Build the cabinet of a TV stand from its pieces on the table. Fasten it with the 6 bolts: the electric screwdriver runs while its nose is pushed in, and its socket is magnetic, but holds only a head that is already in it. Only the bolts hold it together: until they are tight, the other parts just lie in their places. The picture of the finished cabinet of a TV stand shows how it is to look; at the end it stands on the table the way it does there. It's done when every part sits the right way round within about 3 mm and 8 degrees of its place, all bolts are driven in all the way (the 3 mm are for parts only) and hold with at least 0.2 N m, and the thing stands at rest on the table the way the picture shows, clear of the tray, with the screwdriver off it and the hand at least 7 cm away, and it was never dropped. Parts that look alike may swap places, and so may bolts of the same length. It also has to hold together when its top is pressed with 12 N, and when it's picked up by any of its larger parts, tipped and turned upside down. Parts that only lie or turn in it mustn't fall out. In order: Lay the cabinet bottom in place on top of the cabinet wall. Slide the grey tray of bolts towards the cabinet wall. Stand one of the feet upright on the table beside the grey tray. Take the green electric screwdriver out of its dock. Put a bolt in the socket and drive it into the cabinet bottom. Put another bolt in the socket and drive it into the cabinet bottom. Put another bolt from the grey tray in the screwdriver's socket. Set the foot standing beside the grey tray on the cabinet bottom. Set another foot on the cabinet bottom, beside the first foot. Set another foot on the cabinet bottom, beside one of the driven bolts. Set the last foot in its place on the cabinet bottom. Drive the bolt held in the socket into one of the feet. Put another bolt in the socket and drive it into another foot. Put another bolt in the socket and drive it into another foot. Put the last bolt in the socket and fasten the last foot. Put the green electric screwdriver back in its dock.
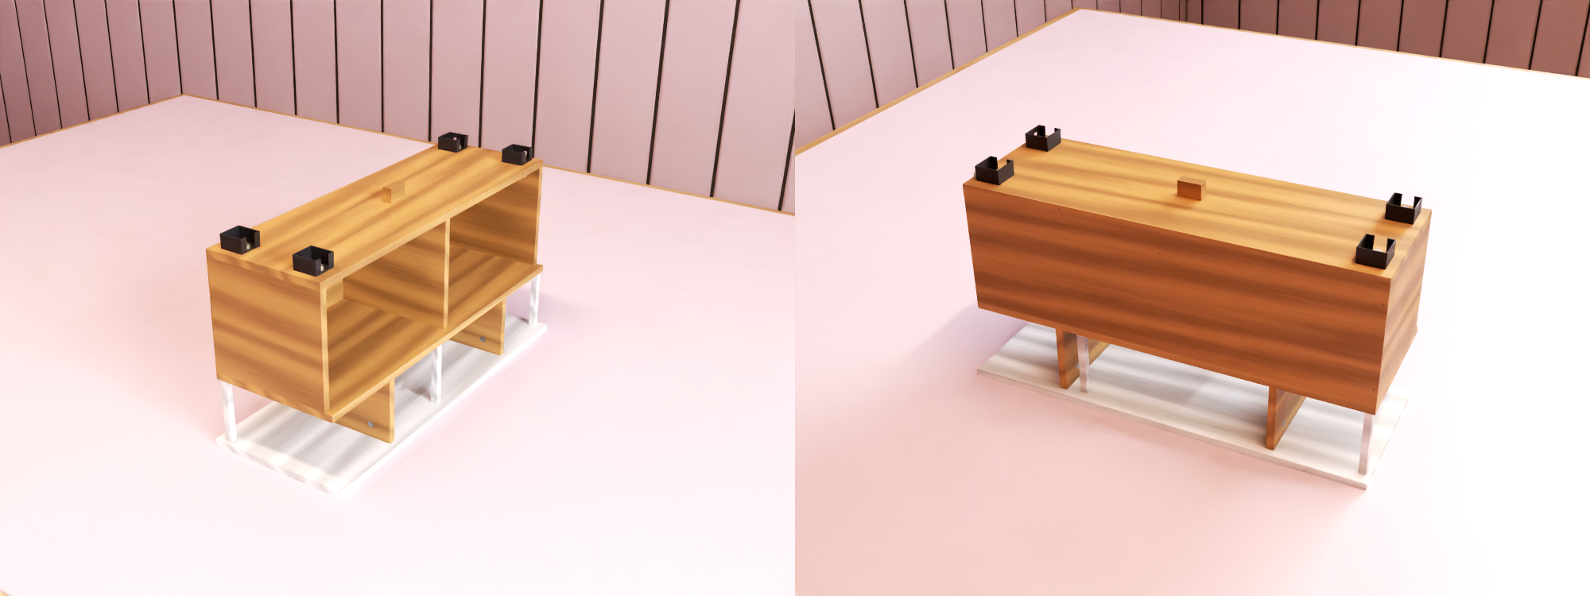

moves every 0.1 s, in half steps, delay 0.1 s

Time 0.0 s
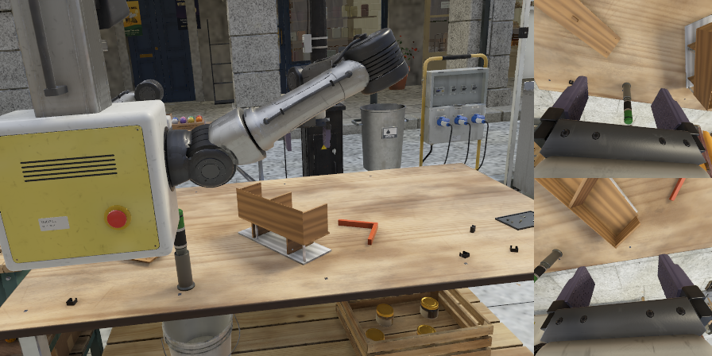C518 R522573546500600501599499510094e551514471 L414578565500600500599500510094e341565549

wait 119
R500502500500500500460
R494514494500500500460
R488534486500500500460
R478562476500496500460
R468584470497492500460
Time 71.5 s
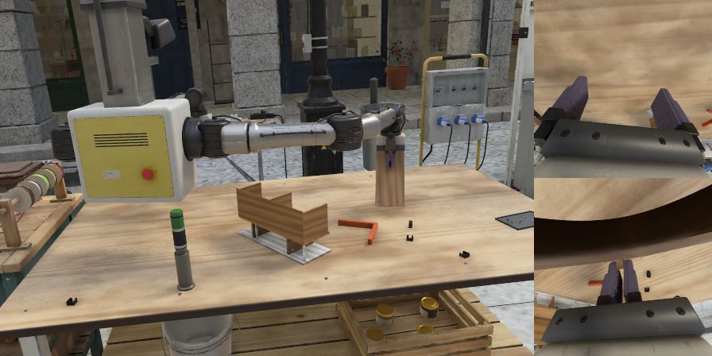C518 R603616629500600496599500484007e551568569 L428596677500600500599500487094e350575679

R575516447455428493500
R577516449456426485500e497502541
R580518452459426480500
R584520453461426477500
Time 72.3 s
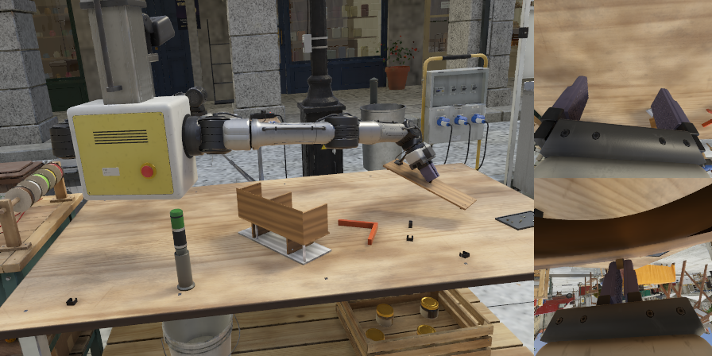C518 R635624610548579461563499577007e551572578 L428596677500600500599500487094e350574679

R572560477485434464500
R556574485489446471500
R531570494494466483500
R510554501498486493500e498526526
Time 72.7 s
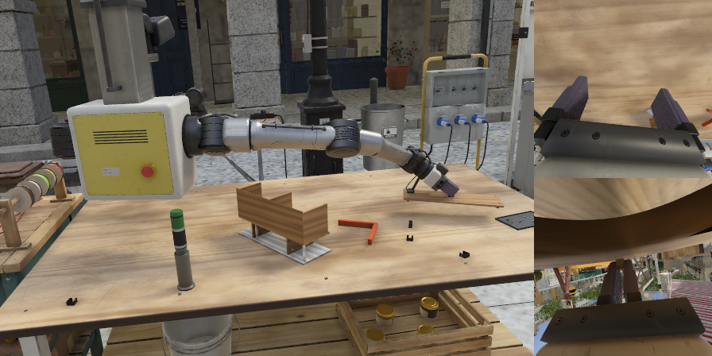C518 R651636605578559482523500597007e550576575 L428596676500600500599500487094e350574679

R500530503
hold
R501498499
hold
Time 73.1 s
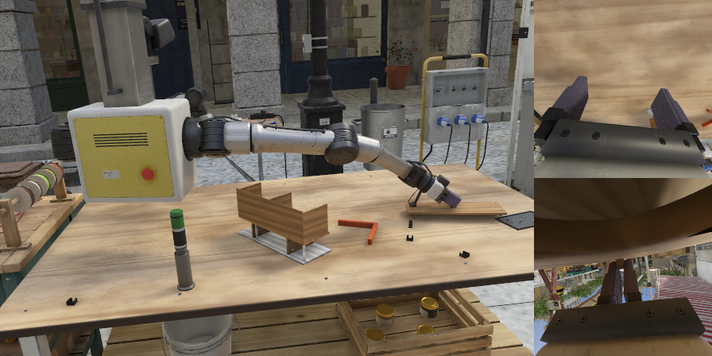C518 R652643605581557486517500599007e550580578 L428596677500600500599500487094e350575679

hold
hold
hold
hold
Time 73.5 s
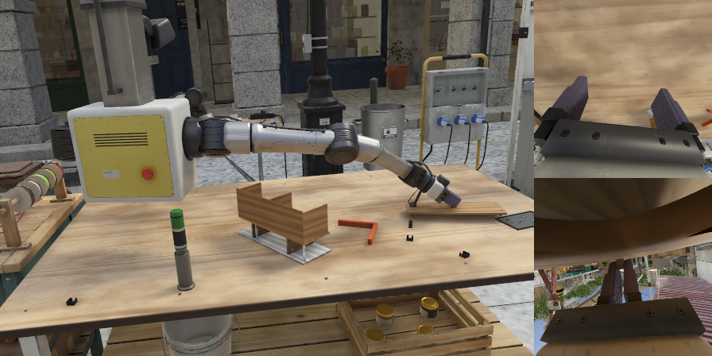C518 R652644605581557486517500599007e550580578 L428596677500600500599500487094e350575679

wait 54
R501504501
R501508501
R501512501
R500512500
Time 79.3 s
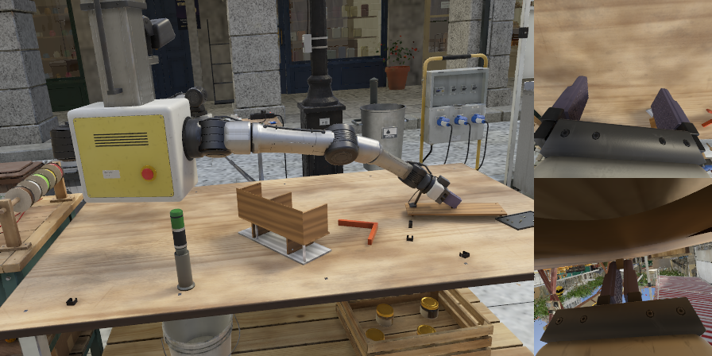C518 R652645605581557486517500599007e550581579 L428596677500600500599500487094e350575679

R500510500
R499510501
R499510501
R500510500
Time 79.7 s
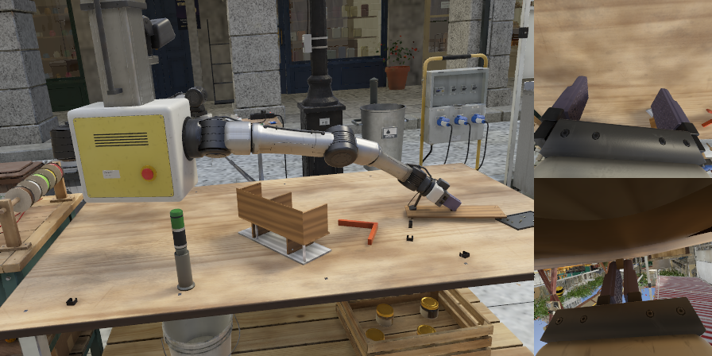C518 R652647605581557486517500599007e549582581 L428596677500600500599500487094e350575679

R494510500500500503500
R484514502502500504500
R470518505503500506500
R453524508503498508500
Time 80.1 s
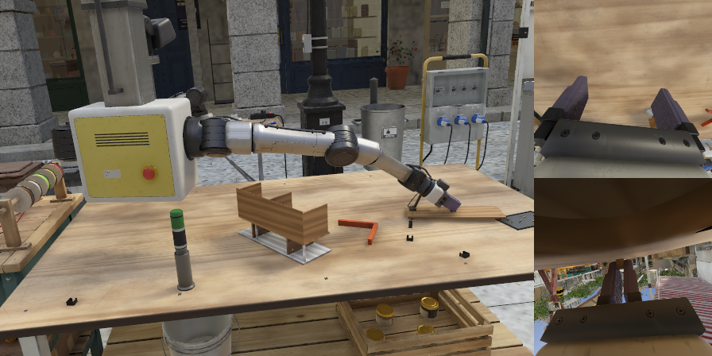C518 R652648605581557486517499598007e549582581 L429596677500600500599500487094e350575679

R441524513
R428524517500500508500
R424524519
R424522521
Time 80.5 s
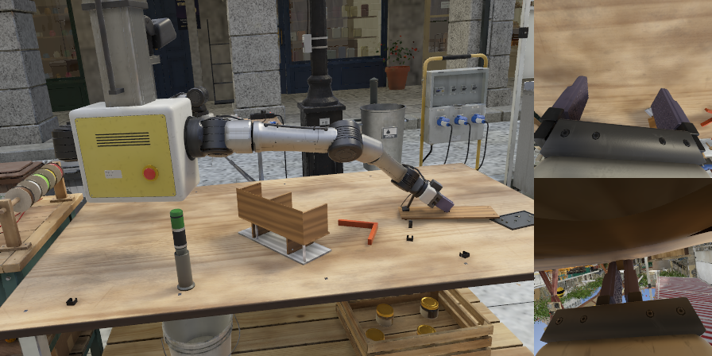C518 R644648605581558487517500599008e550578573 L429596676501600500599499487094e350575679

R424522524
R426522523
R427522521
R428522523
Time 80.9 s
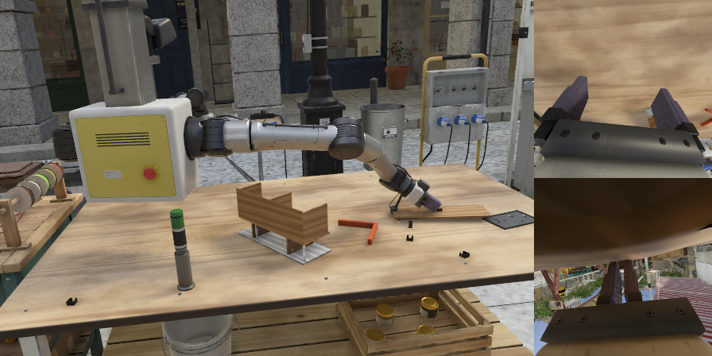C518 R634648608580558486517500599000e551574567 L429596676501600500599499487094e350575679

R441522513
R452520507
R511502494500500500500
hold
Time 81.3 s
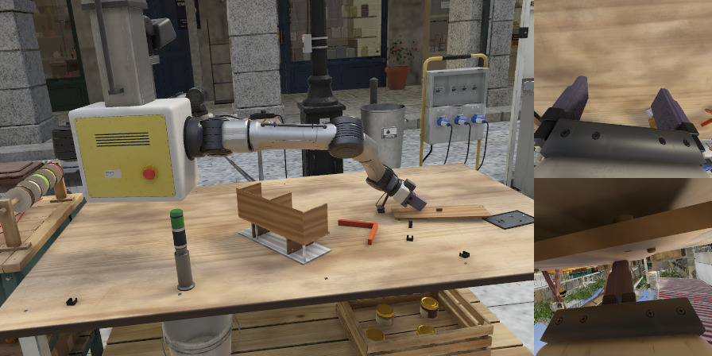C518 R625648610580559487517499599000e550572563 L429596677500600500599500487094e350575679

hold
hold
hold
R499502499
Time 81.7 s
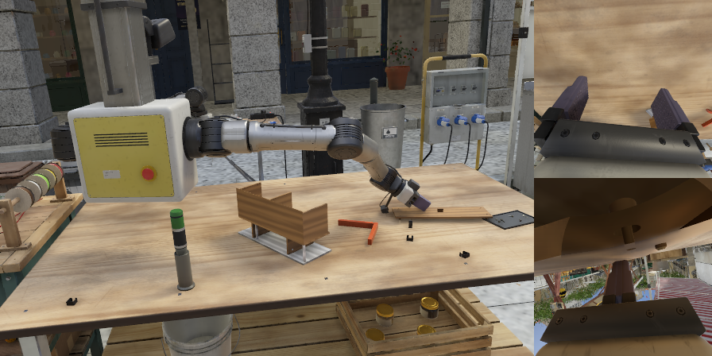C518 R628648610580559487517499599000e551573564 L428596677500600500599500487094e350575679

hold
hold
hold
hold
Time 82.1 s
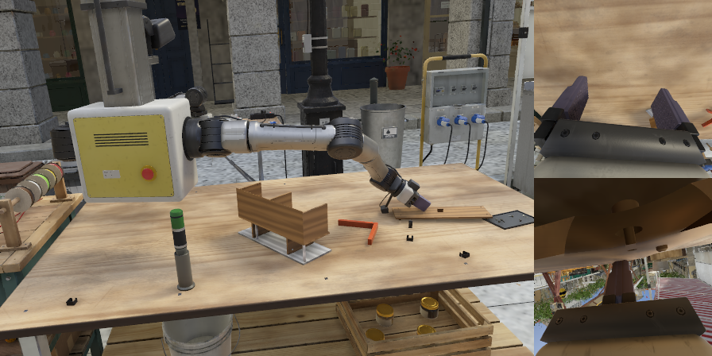C518 R628648609580559487517499599000e551573564 L428596677500600500599500487094e350575679

hold
hold
hold
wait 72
R500492500
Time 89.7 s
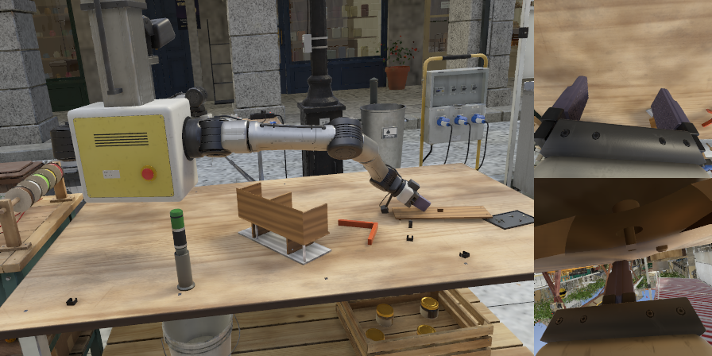C518 R628648609580559487517499599000e551573564 L428596677500600500599500487094e350575679

R500478500
R510472498500500503500
R524474495502500507500
R538484489500500511500
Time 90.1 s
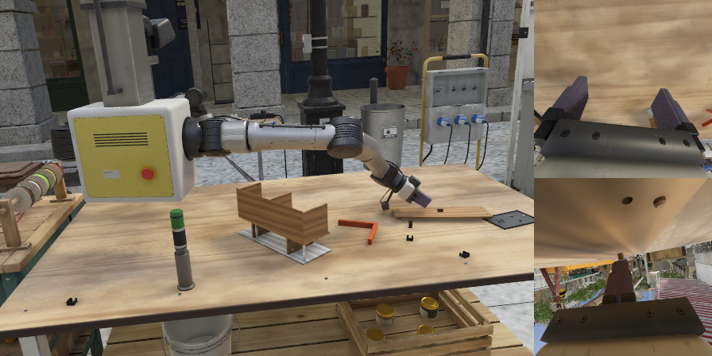C518 R629644609579560487517499599000e550571562 L428596677500600500599500487094e350575679

R549494486502500513500
R555502486502500516500
R555504486503500517500
R551504488502500516500
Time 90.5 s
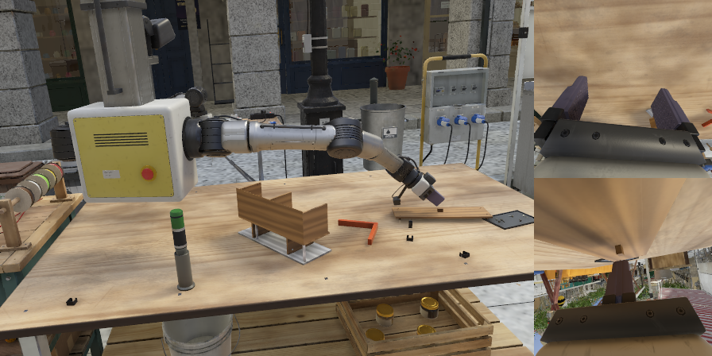C518 R640643606572568487517500598000e551573566 L428596677500600500599500487094e350575679

R544508489502500513500
R530516492502500507500
R513524495
R501524499
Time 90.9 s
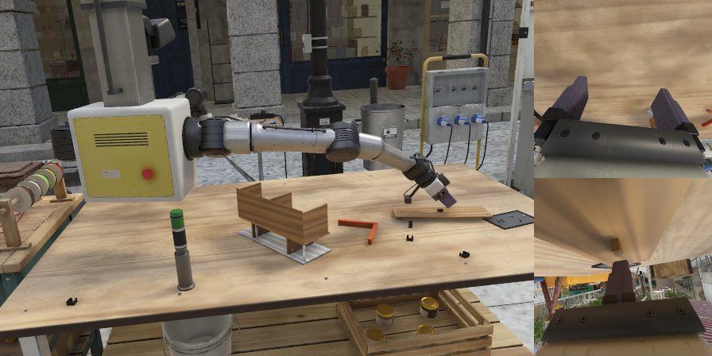C518 R648646604567574488517500598000e550578576 L428596677500600500599500487094e350575679

R500518500
R501510501
R500508503
R497510503
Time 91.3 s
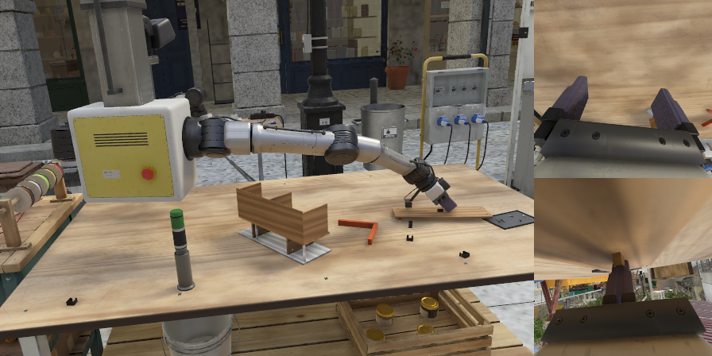C518 R648649604567573488518500598000e550581578 L428596677500600500599500487094e350575679

R497514503
R496516504500500503500
R494518506
R494520506
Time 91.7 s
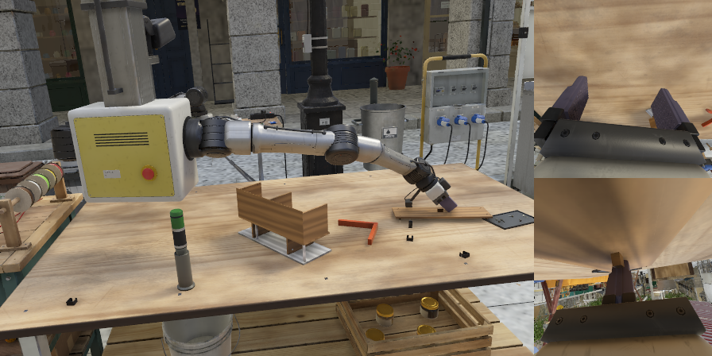C518 R648649605566574488518500598000e550581579 L428596677500600500599500487094e350575679

hold
hold
hold
hold
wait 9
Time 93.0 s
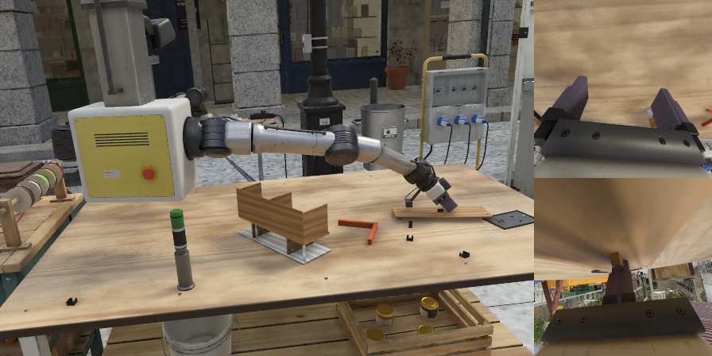C518 R648649605566574488518500598000e550581579 L428596677500600500599500487094e350575679

hold
hold
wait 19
R487520507
R482520510
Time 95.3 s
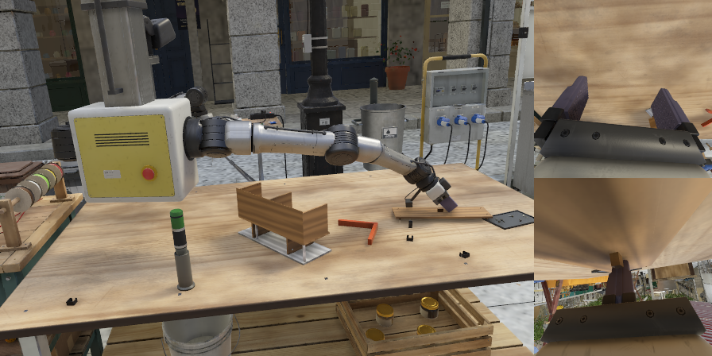C518 R648649605566574488518500598000e550581579 L428596677500600500599500487094e350575679

R476520513
R468522516
R464522518
R462524519
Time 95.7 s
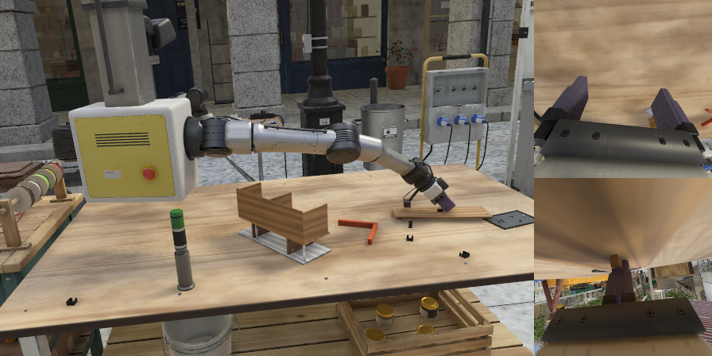C518 R646649606567573487518500598000e550580577 L429596677500600500599500487094e350575679

R458524521
R451524525
R452524524
R457524522
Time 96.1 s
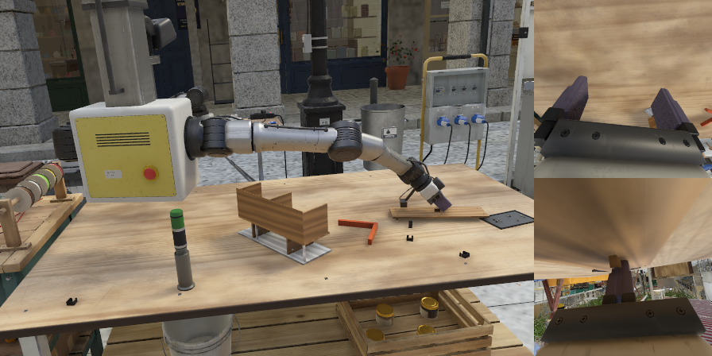C518 R644648607568573487518501598000e550578574 L429596676501600500599499487094e350575679

R458524521
R457524519502498504500
R454526519
R455526518
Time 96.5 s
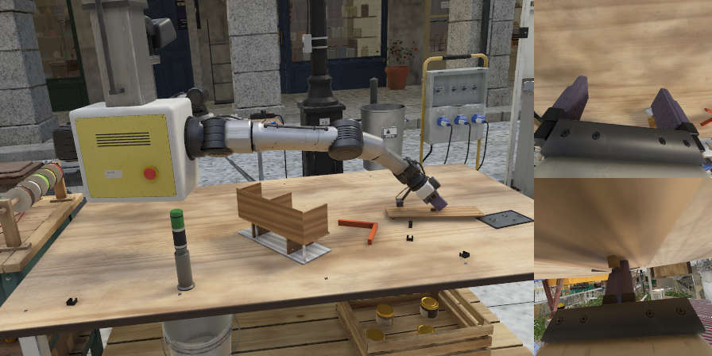C518 R641648608568572487518500598000e551576572 L429596676501600500599499487094e350575679

R458526518
R457526517
R457526517
R454526517
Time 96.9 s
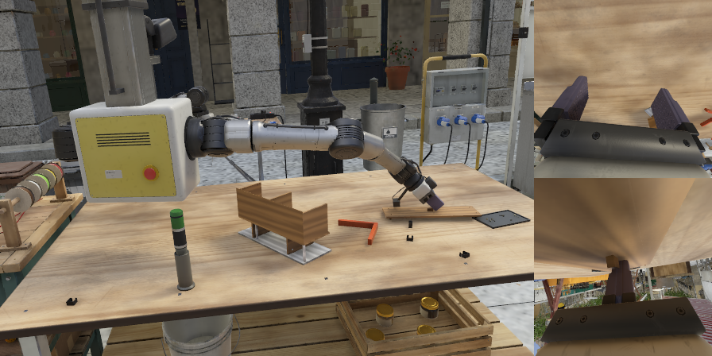C518 R638648609568572488518500598000e551575570 L430596677501600500599499487094e350575679

R458526515
R461526515
R458526518
R452526518
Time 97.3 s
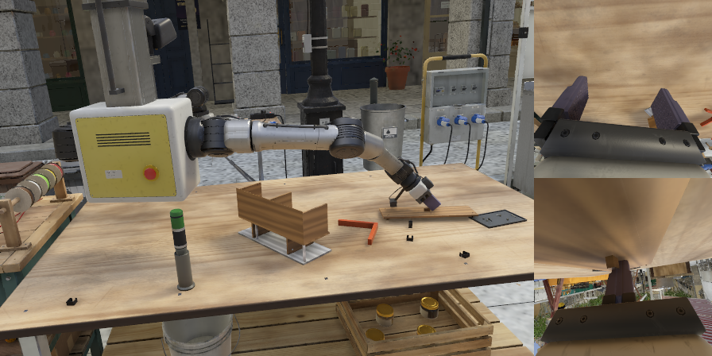C518 R636648609568572487518500598000e551574568 L430596676501600500599499487094e350575679

R451528519
R458528518
R457528519
R451528519
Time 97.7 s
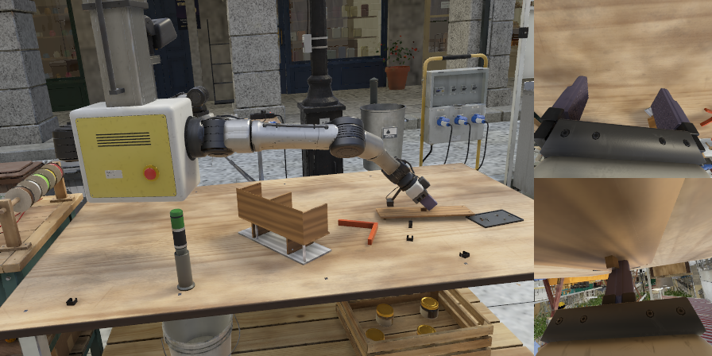C518 R633648610568572487518501598000e551573566 L430596676501600500599499487094e350575679

R450528521
R455528518
R455528518
R452528518
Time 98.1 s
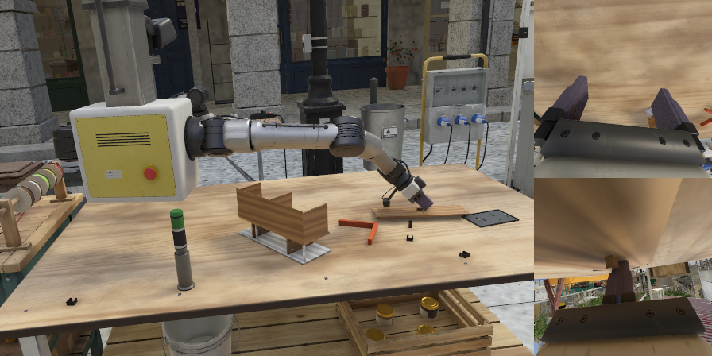C518 R630648611568572487518500598000e551573565 L430596676501600500599499487094e350575679

R448528520
R455528515
hold
hold
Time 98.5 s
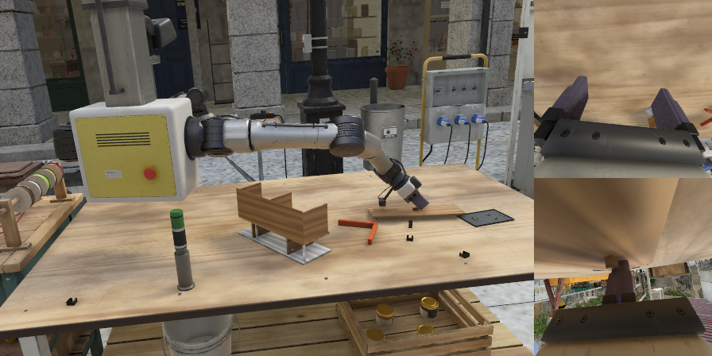C518 R626648612568572487518501598000e551572564 L430596677501600500599499487094e350575679

hold
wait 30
R472526512
R479520508
R486514506
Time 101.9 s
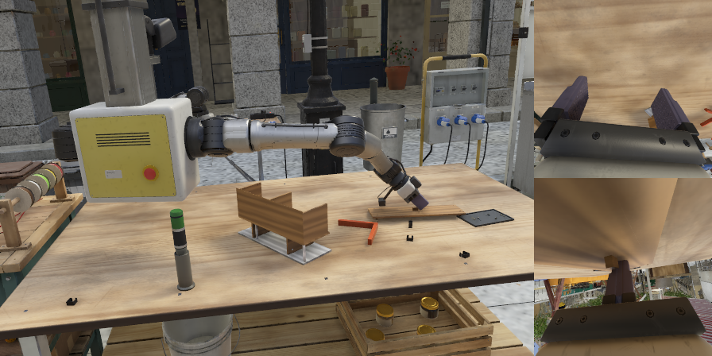C518 R626648612568572488518500598000e551572564 L429596676501600500599499487094e350575679

R493510502
R499506501
R500502500
R503494500
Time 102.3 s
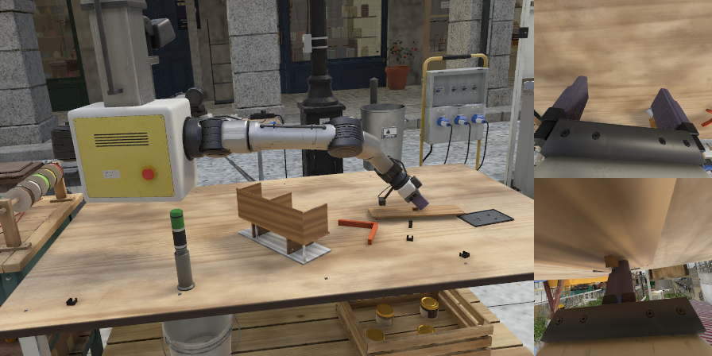C518 R627648612567574488517500599000e551572564 L428596677500600500599500487094e350575679

R501480499
R496470499500496494530
R483470498497486483500
R473480496497480477500e493488455
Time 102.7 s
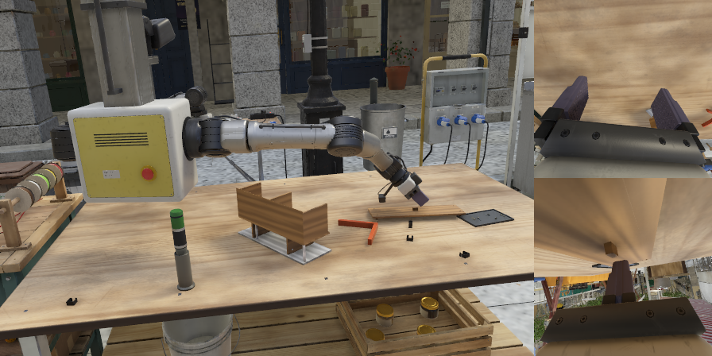C518 R626644612569572490515500599000e550571562 L428596677500600500599500487094e350575679

R473502496498482479500
R483514500500488486500
R493510502
hold
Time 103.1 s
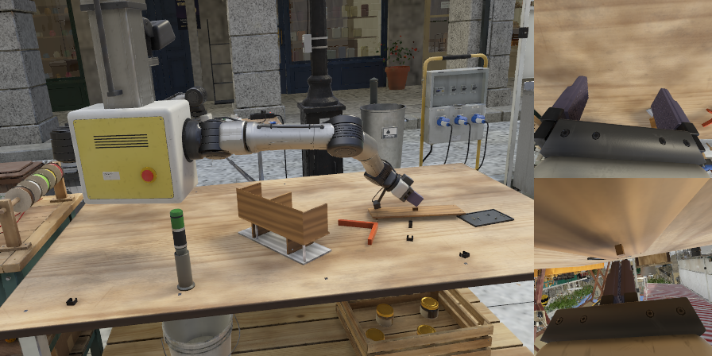C518 R621644611578562497504500600006e550569555 L428596677500600500599500487094e350575679

hold
R501502499
hold
hold
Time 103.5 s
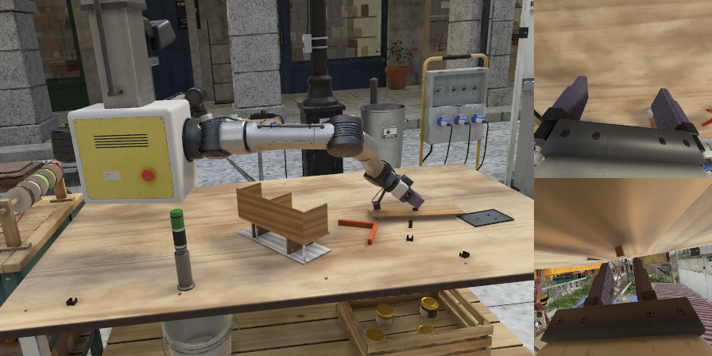C518 R622644611578562497504500600030e550569555 L428596677500600500599500487094e350575679

hold
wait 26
R500506500
R500514500
R499518501
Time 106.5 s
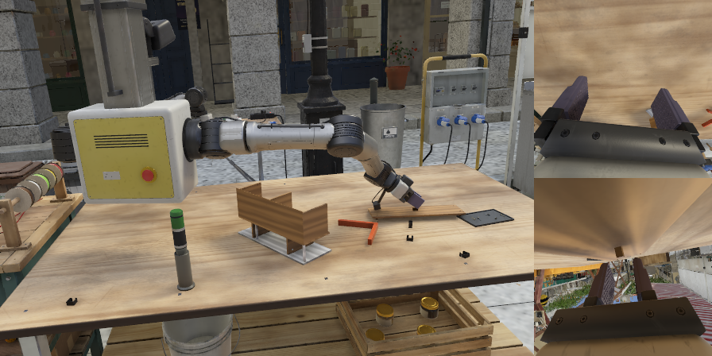C518 R622644611578562497504500600030e550569556 L428596677500600500599500487094e350575679

R499516501
R500510500
hold
hold
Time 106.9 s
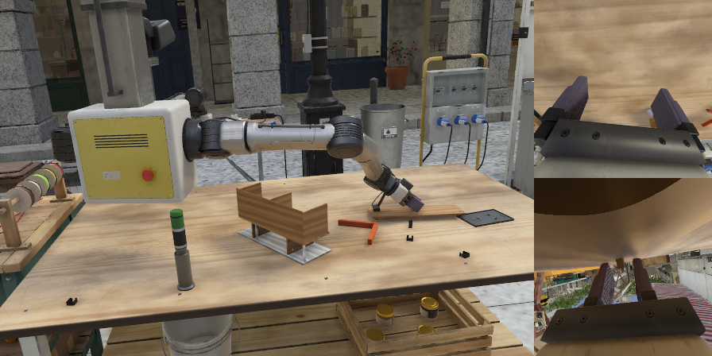C518 R621648611578562497504500600030e550570557 L428596677500600500599500487094e350575679

R500500500500500500470
hold
hold
hold
hold
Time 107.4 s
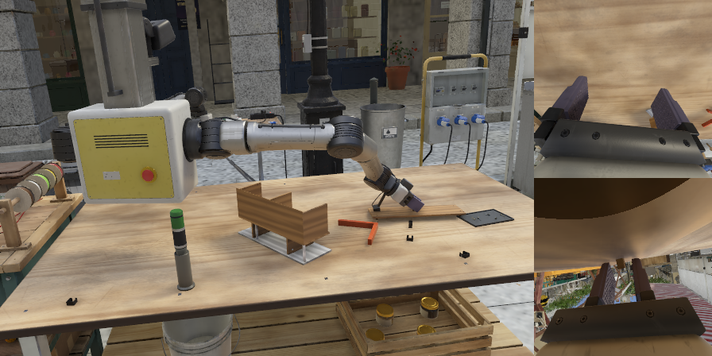C518 R621648611578562497504500600023e550570557 L428596677500600500599500487094e350575679

hold
hold
hold
hold
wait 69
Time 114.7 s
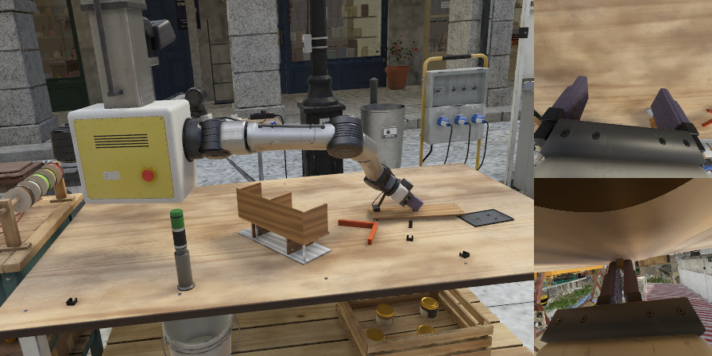C518 R622648611578562497504500600007e550570557 L428596677500600500599500487094e350575679

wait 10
R500500500
R501498499
R501494499
R501488499
R500478500
R501470501
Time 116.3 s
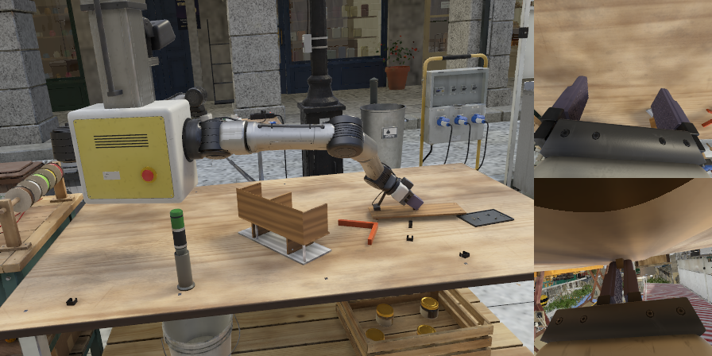C518 R622646611578562497504500600007e550570557 L428596677500600500599500487094e350575679

R507460513
R513458527
R524480550
R531508566
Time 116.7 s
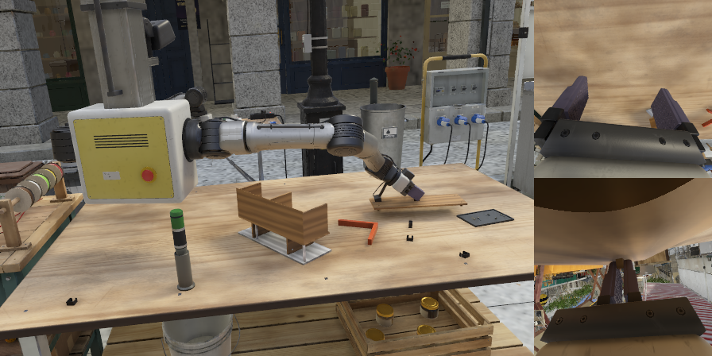C518 R623638614578562497504500600007e550568555 L428596676500600500599500487094e350575679

R528520560
R518516542
R509508517
hold
